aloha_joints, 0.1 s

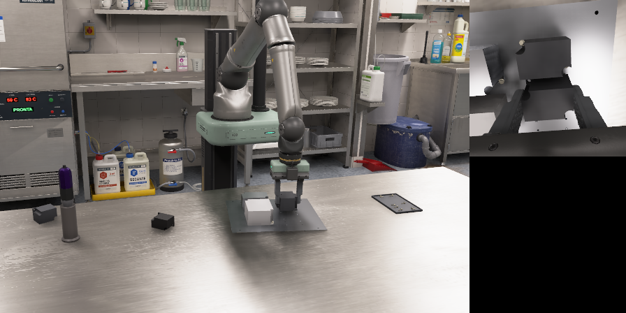R joints -3 48 0 112 -1 20 18, 504 32 47, 0 0 -100, 22 98 0, 54. Torso joints 580. Base. Camera 1759 -565 595, -91 31 -29, 31 95 2
[-0.061, 0.840, 0.008, 1.956, -0.020, 0.350, 0.311, 0.49, 0.580, 0.000, 0.000, 0.000]

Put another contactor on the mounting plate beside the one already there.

[-0.062, 0.854, 0.006, 1.952, -0.020, 0.340, 0.312, 0.40, 0.580, 0.000, 0.000, 0.000]
